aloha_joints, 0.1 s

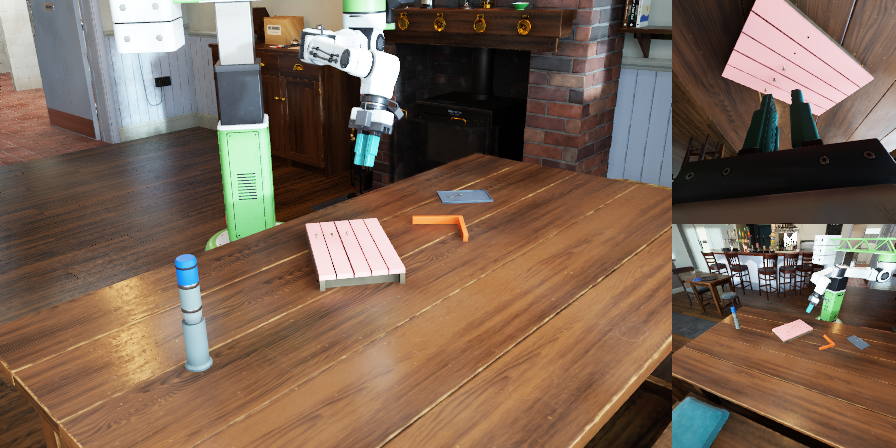R joints 124 95 -96 54 -100 77 -117, 235 -690 206, -23 -27 -94, 75 -66 1, 18. Torso joints 372. Base. Camera 47 -2172 625, 7 93 -36, 100 -9 -3
[2.166, 1.661, -1.683, 0.942, -1.751, 1.350, -2.040, 0.19, 0.372, 0.000, 0.000, 0.000]

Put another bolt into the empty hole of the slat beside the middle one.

[2.115, 1.705, -1.657, 0.898, -1.674, 1.512, -1.806, 0.19, 0.372, 0.000, 0.000, 0.000]
